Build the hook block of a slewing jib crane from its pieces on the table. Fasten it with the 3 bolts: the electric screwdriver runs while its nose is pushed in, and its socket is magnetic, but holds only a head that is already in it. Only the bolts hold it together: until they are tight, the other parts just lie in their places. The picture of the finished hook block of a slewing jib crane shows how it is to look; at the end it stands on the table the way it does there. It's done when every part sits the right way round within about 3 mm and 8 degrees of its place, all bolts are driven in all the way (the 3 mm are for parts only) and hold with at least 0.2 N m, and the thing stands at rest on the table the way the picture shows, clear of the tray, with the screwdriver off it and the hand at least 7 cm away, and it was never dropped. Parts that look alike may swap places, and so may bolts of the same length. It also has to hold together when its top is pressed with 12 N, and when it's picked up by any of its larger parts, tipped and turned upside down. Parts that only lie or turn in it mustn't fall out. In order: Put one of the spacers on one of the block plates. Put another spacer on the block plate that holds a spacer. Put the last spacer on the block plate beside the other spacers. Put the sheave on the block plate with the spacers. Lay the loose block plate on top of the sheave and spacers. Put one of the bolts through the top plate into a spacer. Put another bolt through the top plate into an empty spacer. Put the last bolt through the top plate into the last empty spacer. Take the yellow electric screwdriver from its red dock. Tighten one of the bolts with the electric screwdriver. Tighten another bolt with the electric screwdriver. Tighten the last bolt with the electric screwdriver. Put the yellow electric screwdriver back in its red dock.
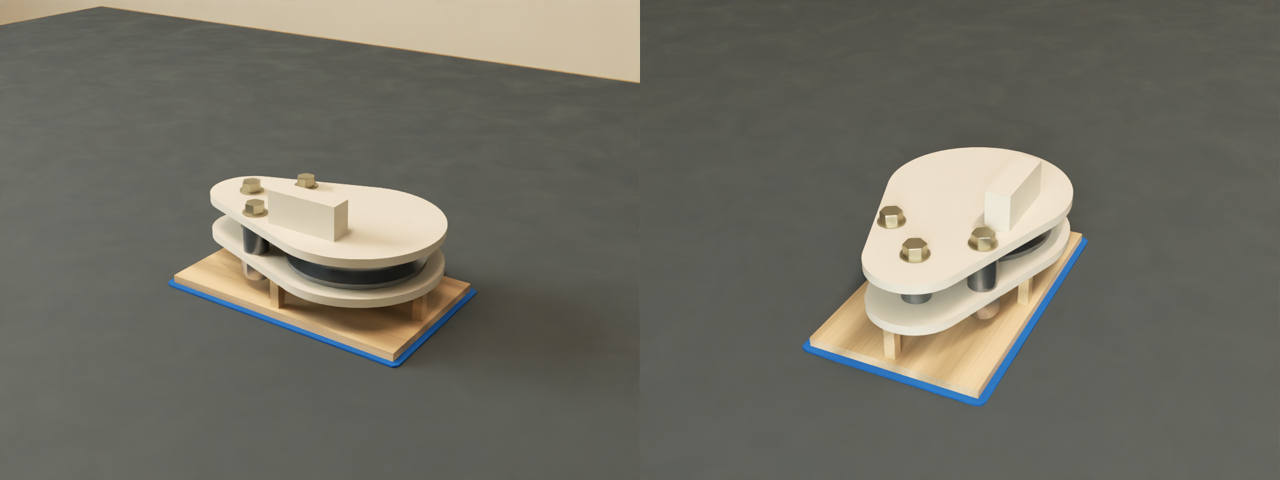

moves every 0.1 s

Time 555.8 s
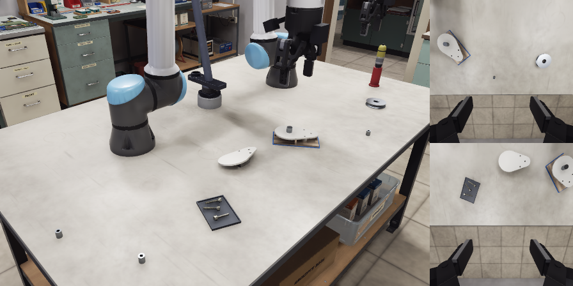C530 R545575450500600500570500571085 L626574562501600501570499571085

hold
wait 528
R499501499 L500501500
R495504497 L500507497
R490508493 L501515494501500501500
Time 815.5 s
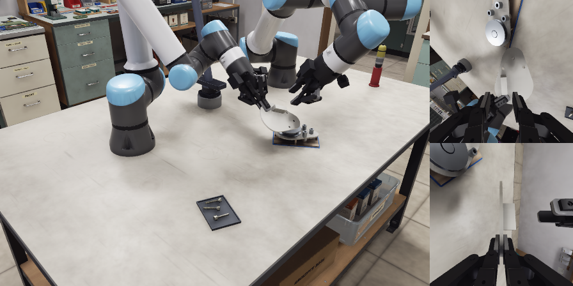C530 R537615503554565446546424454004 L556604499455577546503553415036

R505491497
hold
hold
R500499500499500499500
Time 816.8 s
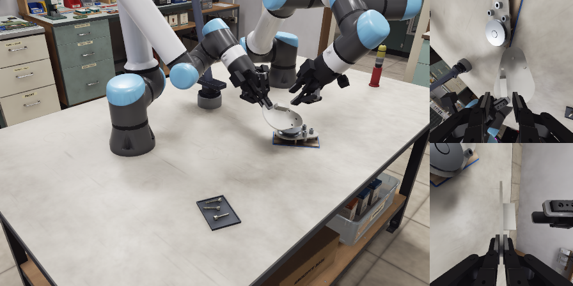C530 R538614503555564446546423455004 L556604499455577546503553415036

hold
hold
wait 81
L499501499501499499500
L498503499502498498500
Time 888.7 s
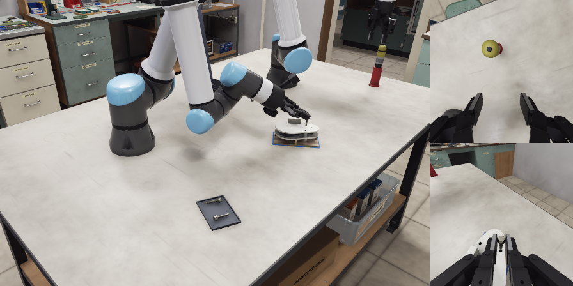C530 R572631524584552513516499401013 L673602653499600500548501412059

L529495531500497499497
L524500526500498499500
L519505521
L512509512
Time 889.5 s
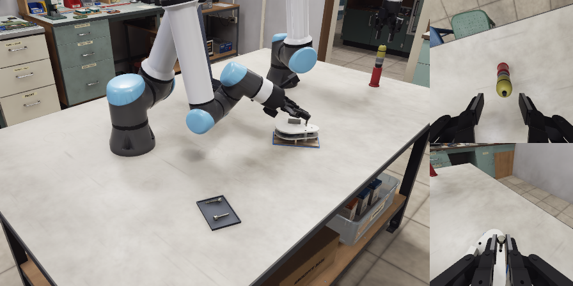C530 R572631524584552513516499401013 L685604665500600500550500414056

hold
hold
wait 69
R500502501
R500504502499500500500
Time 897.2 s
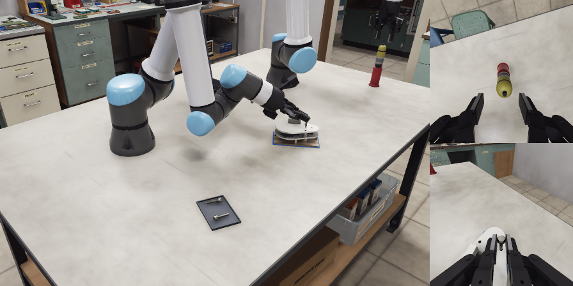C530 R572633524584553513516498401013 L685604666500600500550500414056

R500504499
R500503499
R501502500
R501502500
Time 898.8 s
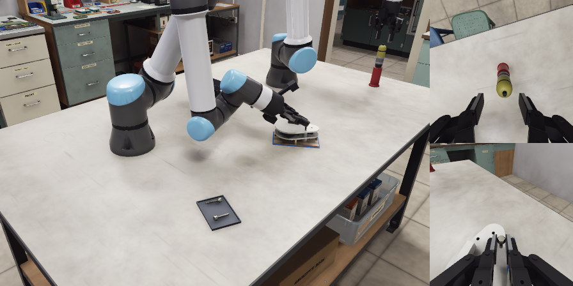C530 R572637524584553513516498401013 L685604666500600500550500414056

R500505500
R500505500
R500505499
R500505499
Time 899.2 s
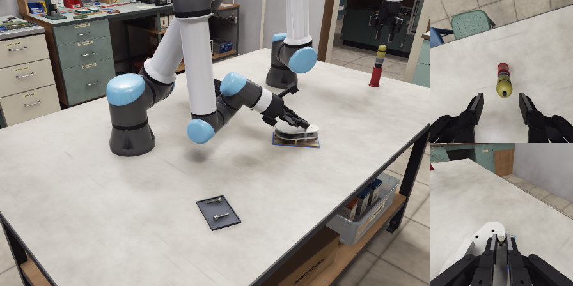C530 R572640524584553513516498401013 L685604665500600500550500414056

R500505500
R500504500
R500503500
hold
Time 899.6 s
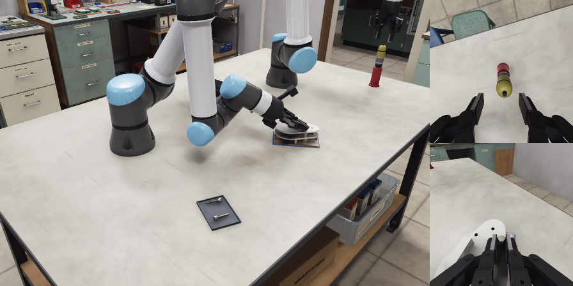C530 R572641524584552513516498401013 L685604666500600500550500414056

hold
hold
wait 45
R500500500500500500514
R500500500500500500505
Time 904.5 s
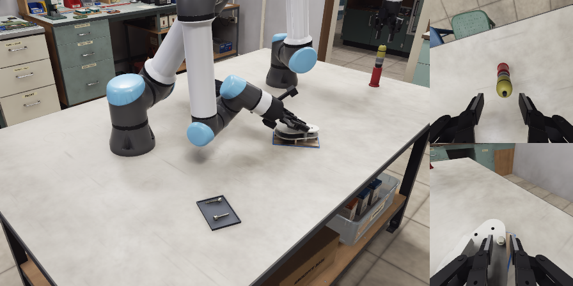C530 R572642524584553513516498401027 L685604666500600500550500414056

hold
hold
hold
hold
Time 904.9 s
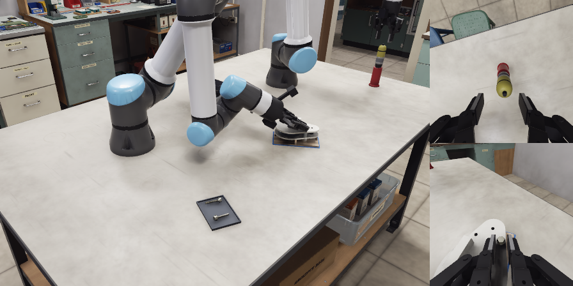C530 R572642524584553513516498401019 L685604666500600500550500414056

hold
hold
hold
hold
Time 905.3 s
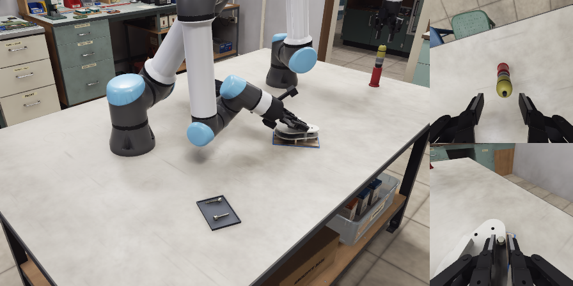C530 R572642524584553513516498401019 L685604666500600500550500414056

hold
hold
hold
hold
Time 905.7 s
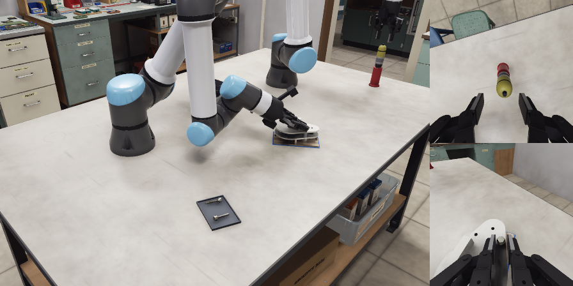C530 R572642524584553513516498401019 L685604666500600500550500414056

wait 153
R500499500
R498494499
R495488496
R488486488500500501500
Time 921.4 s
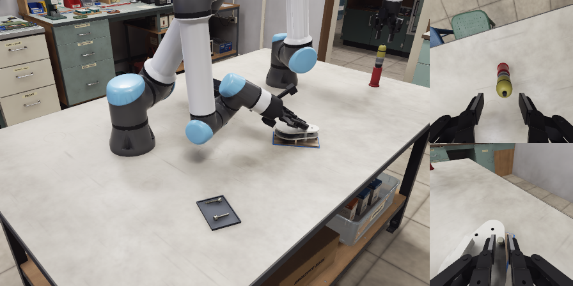C530 R571639523584552513516498401019 L685604665500600500550500414056

R481488480499500504500
R477493473499500508500
R475499470498500511500
R473503469498500514500
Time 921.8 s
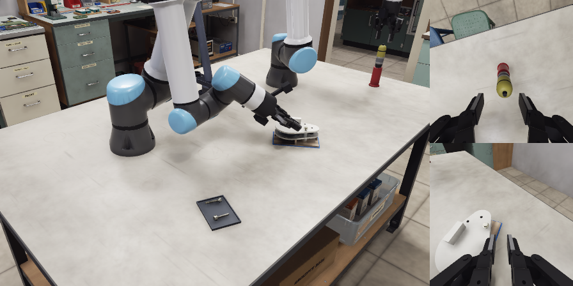C530 R562636512579560512516498401019 L685604666500600500550500414056

R472504468497500517500
R472504469497500518500
R472504468497500518500
R472503468497500518500
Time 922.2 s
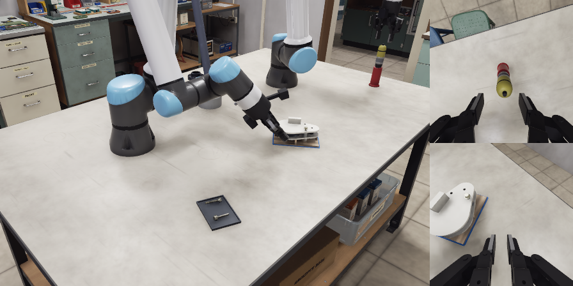C530 R550638498562578510517499401019 L685604666500600500550500414056

R472501467497500518504
R472502467497500518500
R472503468497500518496
R472503468496500518500
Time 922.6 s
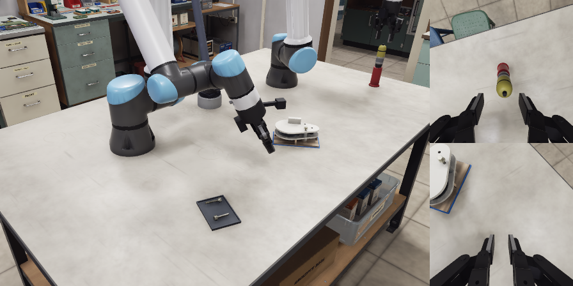C530 R537639484541591507518500402023 L685604665500600500550500414056

R472503467496499518500
R472503468497499518500
R472502468496500518500
R473501468496500517500
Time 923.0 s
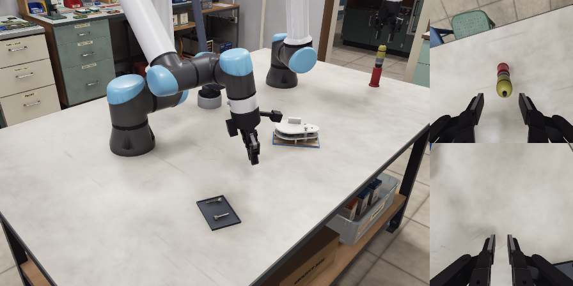C530 R525640470517599503519500402020 L685604666500600500550500414056

R474502468496500517500
R473503468496500518504
R472503467496500518500
R474503469497499515496
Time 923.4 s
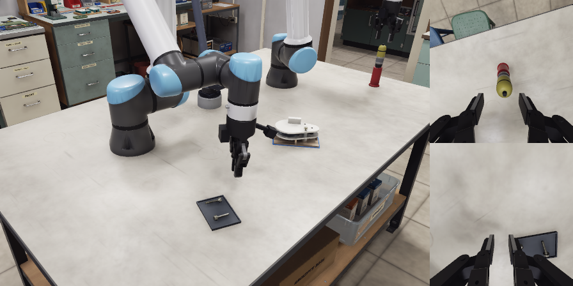C530 R513641457493600498519500402024 L685604665500600500550500414056

R476505471497499512500
R480509475498500508500
R484512479498500505500
R491513487
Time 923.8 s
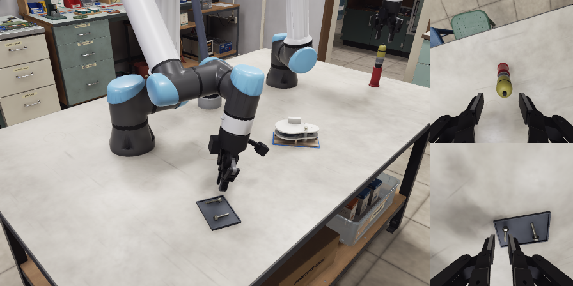C530 R504645446481598496520500402021 L685604666500600500550500414056

R497512495499500501500
R500508499
hold
hold
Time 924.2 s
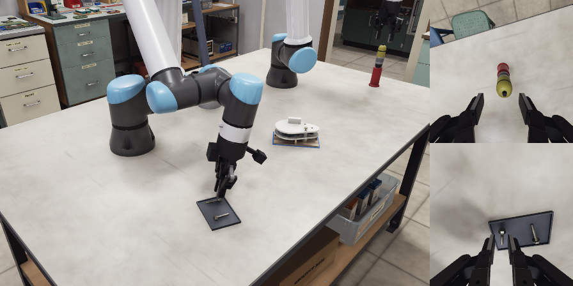C530 R503648445480598496520500402021 L685604665500600500550500414056

hold
hold
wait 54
R501502500
R502505499500499500500
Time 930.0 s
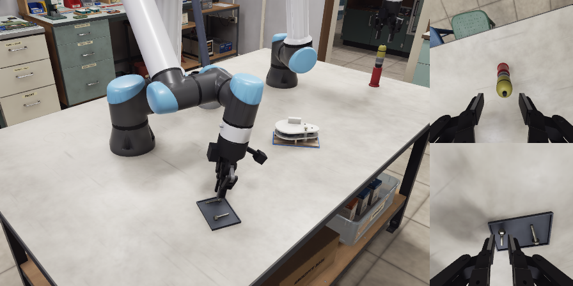C530 R503648445480598495520499402021 L685604665500600500550500414056

R501506499
R500506500
R500506500
R500506500
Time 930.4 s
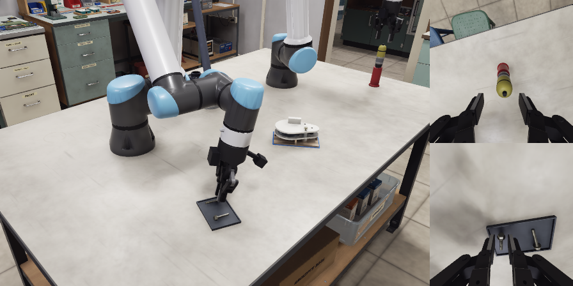C530 R503651444480598495520499402021 L685604666500600500550500414056

R500506500
R500505501
R500504501
R500503500
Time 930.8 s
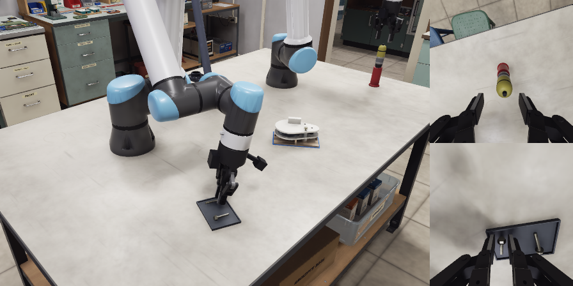C530 R503653444480598495520499402021 L685604666500600500550500414056

R500500500
hold
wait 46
R500500500500500500479
hold
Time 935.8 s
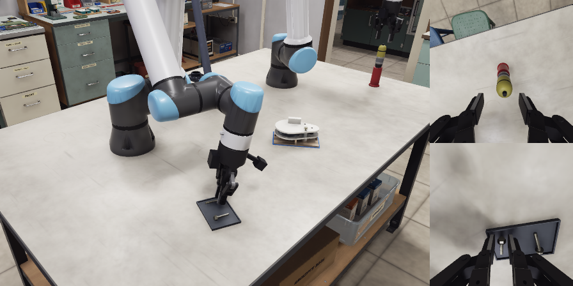C530 R503653444480598495520499402021 L685604666500600500550500414056

hold
hold
hold
R501494501
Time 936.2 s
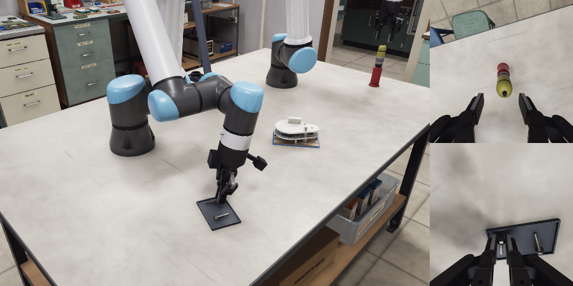C530 R503653445480598495520500402013 L685604665500600500550500414056

R502487503
R507483510500498499500
R514483517501495498500
R519486521502492496500
